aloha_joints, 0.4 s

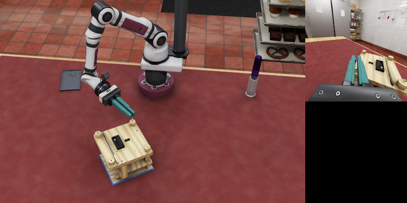R joints 49 45 123 45 101 -18, 356 -54 177, 60 78 -16, 79 -61 -2, 6. Camera 1340 169 1224, -71 -10 -70, -13 99 -1
[0.862, 0.779, 2.145, 0.793, 1.759, -0.307, 0.08]

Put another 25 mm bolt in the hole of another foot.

[0.863, 0.803, 2.139, 0.794, 1.766, -0.335, 0.06]
